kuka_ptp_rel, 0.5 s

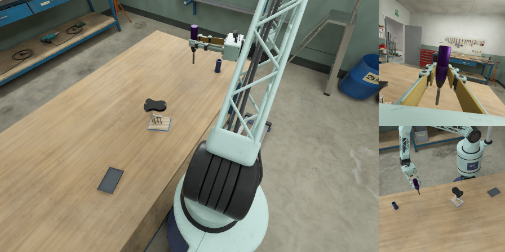R joints 81 53 113 85 91 15, 471 -615 348, 97 25 -1, 25 -97 0, 35. Torso joints 166. Base. Camera 19 149 825, 31 -49 -81, -84 -54 0

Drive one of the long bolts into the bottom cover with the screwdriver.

PTP_REL {A1 -4.56, A2 -1.96, A3 4.25, A4 -8.00, A5 1.06, A6 -2.73}
GRIP(23.8)
